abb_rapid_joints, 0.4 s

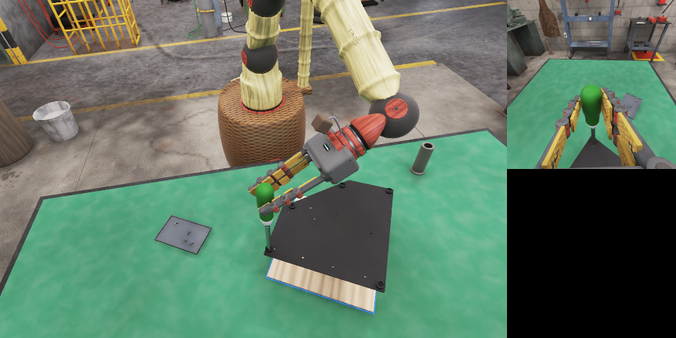R joints -10 21 27 74 -63 79 -59, 690 -127 319, 7 -87 -48, -100 -8 0, 35. Torso joints 146. Base. Camera 1067 -198 776, -71 10 -70, 20 98 -6
MoveAbsJ [-9.9,21.1,27.1,74.2,-62.6,79.3,-58.9], vmax, fine, tool0;
g_MoveTo 35.3;
Set_torso [146.3];
Set_base [0.0,0.0,0.0];

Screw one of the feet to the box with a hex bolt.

MoveAbsJ [-10.1,21.2,27.3,74.3,-62.7,79.2,-58.6], vmax, fine, tool0;
g_MoveTo 25.8;
Set_base [0.0,-0.2,0.0];
